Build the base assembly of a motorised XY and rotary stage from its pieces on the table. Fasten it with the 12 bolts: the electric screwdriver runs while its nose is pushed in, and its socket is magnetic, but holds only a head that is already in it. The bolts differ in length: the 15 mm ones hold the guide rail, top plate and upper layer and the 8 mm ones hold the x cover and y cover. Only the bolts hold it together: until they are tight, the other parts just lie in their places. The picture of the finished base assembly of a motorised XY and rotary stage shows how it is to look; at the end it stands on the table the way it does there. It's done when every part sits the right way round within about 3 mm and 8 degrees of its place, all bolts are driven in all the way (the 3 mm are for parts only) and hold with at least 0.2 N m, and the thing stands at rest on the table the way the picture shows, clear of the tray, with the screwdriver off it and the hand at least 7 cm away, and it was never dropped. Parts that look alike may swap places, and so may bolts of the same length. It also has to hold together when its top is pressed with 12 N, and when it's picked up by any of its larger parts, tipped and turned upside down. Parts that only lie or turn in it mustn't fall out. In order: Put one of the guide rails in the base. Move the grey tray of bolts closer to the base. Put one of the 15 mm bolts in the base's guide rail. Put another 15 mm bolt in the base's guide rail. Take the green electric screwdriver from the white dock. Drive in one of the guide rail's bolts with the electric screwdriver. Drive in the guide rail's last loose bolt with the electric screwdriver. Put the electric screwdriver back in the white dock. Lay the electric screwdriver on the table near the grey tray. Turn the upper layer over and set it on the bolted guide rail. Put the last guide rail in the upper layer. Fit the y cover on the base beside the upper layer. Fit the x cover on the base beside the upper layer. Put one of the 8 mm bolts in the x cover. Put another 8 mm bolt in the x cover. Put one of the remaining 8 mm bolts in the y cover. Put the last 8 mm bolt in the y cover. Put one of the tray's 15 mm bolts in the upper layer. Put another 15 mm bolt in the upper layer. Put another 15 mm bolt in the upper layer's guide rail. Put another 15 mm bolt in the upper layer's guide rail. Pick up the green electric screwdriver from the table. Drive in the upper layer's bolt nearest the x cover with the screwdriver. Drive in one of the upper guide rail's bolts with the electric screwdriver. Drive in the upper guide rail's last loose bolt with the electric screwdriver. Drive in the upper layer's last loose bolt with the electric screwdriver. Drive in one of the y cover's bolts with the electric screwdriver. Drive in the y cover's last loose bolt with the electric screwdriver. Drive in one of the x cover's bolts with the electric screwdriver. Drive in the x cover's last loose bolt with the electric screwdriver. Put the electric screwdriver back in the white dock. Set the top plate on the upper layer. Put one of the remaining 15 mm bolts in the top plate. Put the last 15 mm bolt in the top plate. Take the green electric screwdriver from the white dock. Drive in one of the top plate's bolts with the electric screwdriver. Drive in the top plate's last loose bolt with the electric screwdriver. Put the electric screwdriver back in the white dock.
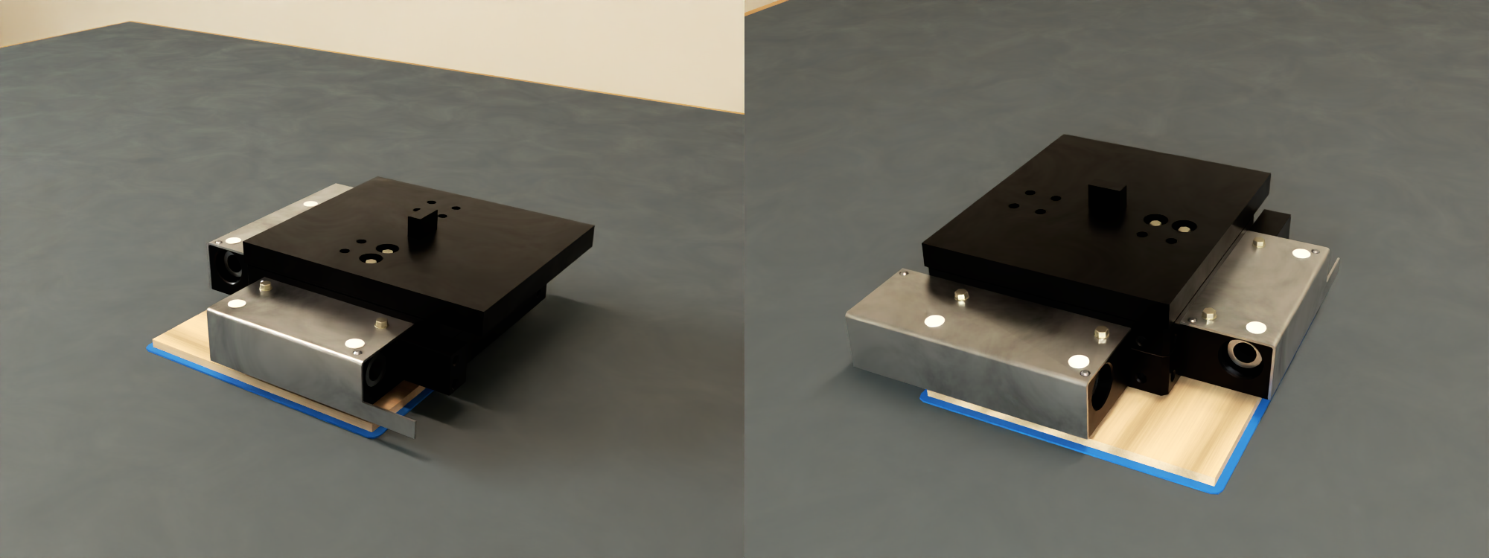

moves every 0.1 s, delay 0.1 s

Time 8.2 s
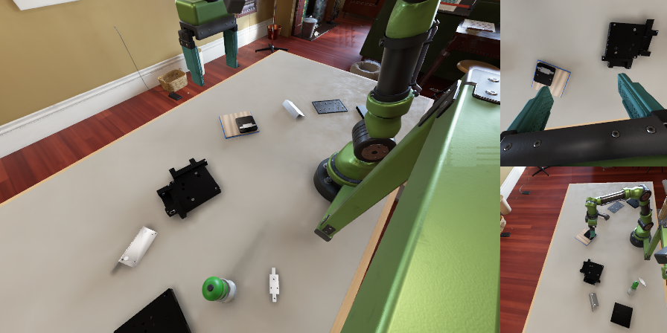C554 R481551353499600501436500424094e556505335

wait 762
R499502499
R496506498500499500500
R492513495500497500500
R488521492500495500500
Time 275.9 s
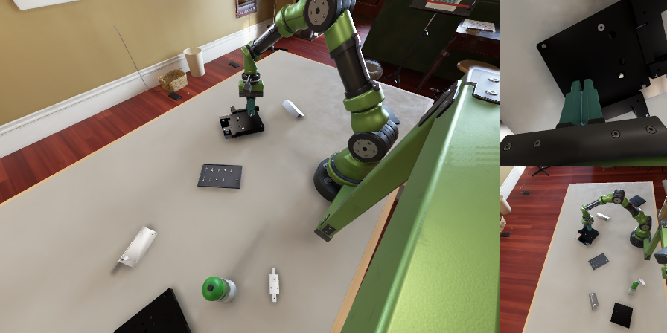C554 R502622410501599485400500496005e541523367

R500500499511500501500
R500500499510500500500
R500500499509500500500
R500500499507500500500
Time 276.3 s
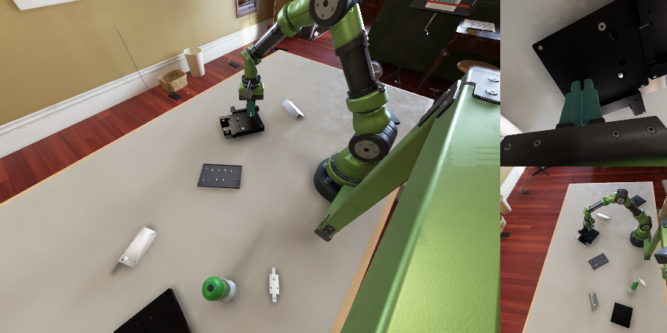C554 R502622410500600501400500496005e541519361

R499501499505499500500
hold
R500500500501500500500
hold
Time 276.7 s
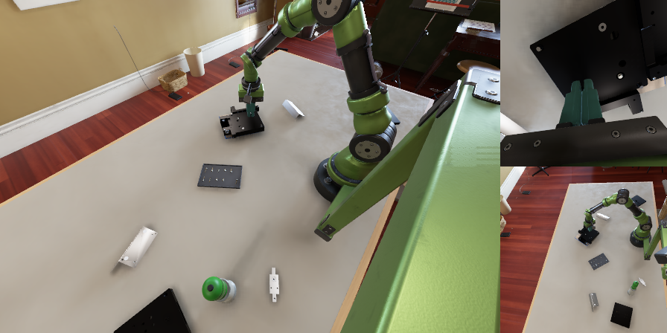C554 R502623409499600507400500495005e541518358

hold
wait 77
R501501500
R501502500501500500500
R501502500
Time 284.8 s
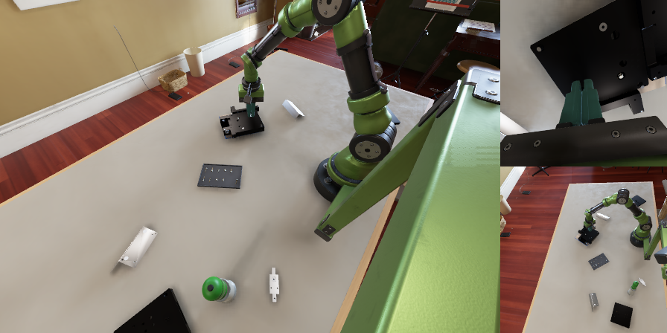C554 R502623409499600508400500496005e541518358

R501501500501500501500
R501501500
hold
R500501500
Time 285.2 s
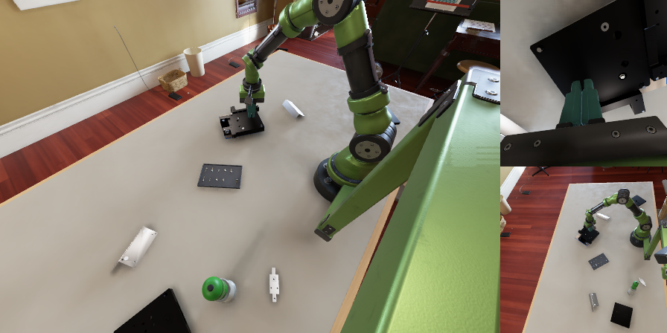C554 R502623409498600509400499496005e541517357

hold
hold
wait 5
R500500500501500500500
R500500500501500501500
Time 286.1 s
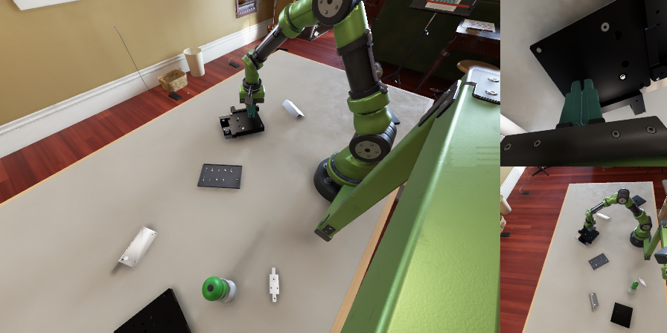C554 R502624409499600509400499496005e541517358

hold
R500500500500500501500
hold
hold
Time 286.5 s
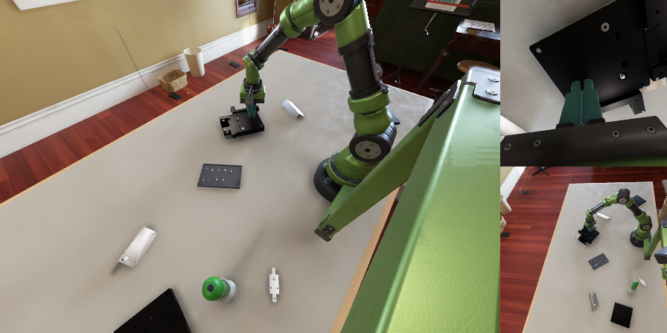C554 R502624409497599510400498496005e542517357

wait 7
R500502500
R500505500
hold
hold
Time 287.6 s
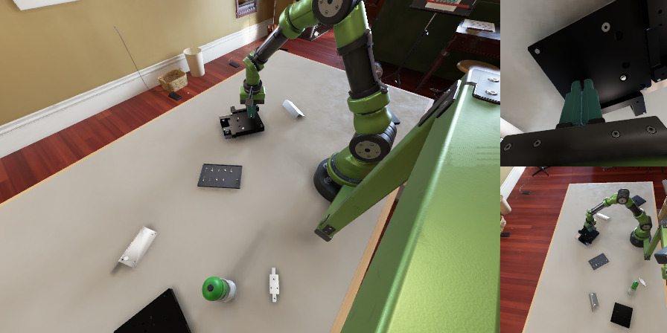C554 R502625409497599510400498495005e541517358

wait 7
R500501500
R500502500
hold
hold
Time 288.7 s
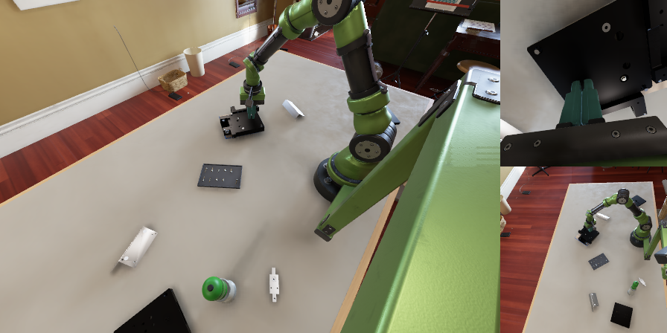C554 R502625409497599510400498496005e541518358

hold
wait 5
R500500500500500500515
R500500500500500500505
hold
